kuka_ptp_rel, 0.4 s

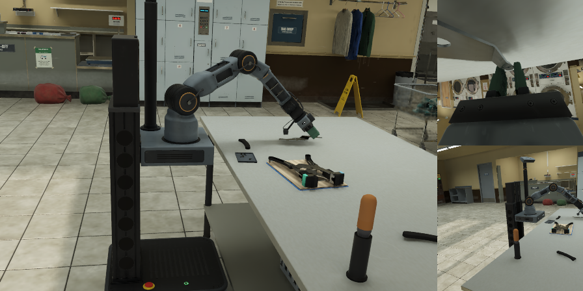R joints -19 56 77 -71 26 -82, 706 145 48, 68 -21 -71, 30 95 0, 17. Torso joints 430. Base. Camera -130 -1702 567, 19 94 -29, 98 -18 5

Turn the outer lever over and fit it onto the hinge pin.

PTP_REL {A1 -0.28, A2 -2.61, A3 5.46, A4 2.51, A5 12.05, A6 13.06}
GRIP(0.0)
